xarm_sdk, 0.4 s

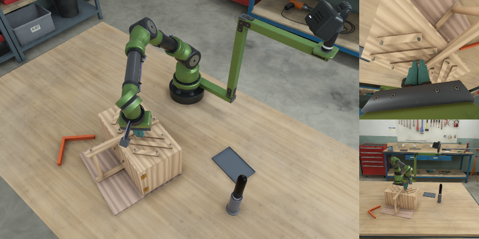R 422 126 964, -22 -16 -96, 59 -81 0, 6. Camera 813 622 1745, -50 -41 -76, -63 77 0
arm.set_servo_cartesian([422.2, 126.3, 964.1, 179.9, 16.1, 35.9])
arm.set_gripper_position(54)

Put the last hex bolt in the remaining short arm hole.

arm.set_servo_cartesian([422.1, 126.5, 959.7, 179.9, 16.1, 35.9])
arm.set_gripper_position(0)
